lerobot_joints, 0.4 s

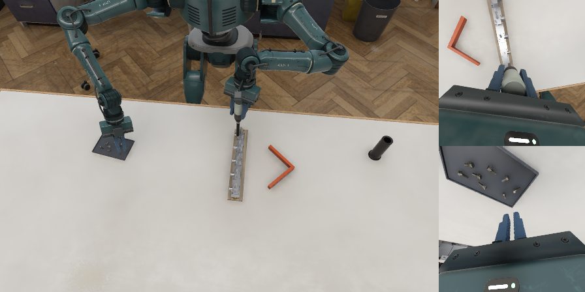R joints 91 55 -118 95 65 -43 21, 548 -312 60, 43 3 -90, -49 85 -21, 9. L joints 74 42 -70 118 71 -94 50, 440 129 200, 24 -9 -97, -37 -93 0, 32. Torso joints 380. Base. Camera 1078 169 1035, -51 -9 -86, -12 99 -3
{"right_j1.pos": 90.5, "right_j2.pos": 55.2, "right_j3.pos": -118.1, "right_j4.pos": 94.9, "right_j5.pos": 65.4, "right_j6.pos": -43.5, "right_j7.pos": 21.4, "right_grip.pos": 8, "left_j1.pos": 74.1, "left_j2.pos": 42.0, "left_j3.pos": -70.3, "left_j4.pos": 118.0, "left_j5.pos": 71.5, "left_j6.pos": -93.7, "left_j7.pos": 49.5, "left_grip.pos": 29, "t1.pos": 379.7, "forward.pos": 0.0, "left.pos": 0.0, "turn_left.pos": 0.0}

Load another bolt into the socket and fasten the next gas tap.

{"right_j1.pos": 88.2, "right_j2.pos": 55.2, "right_j3.pos": -115.2, "right_j4.pos": 85.5, "right_j5.pos": 86.1, "right_j6.pos": -45.1, "right_j7.pos": 10.3, "right_grip.pos": 9, "left_j1.pos": 74.1, "left_j2.pos": 42.1, "left_j3.pos": -70.3, "left_j4.pos": 118.0, "left_j5.pos": 71.6, "left_j6.pos": -93.7, "left_j7.pos": 49.5, "left_grip.pos": 0, "t1.pos": 379.7, "forward.pos": 0.0, "left.pos": 0.0, "turn_left.pos": 0.0}
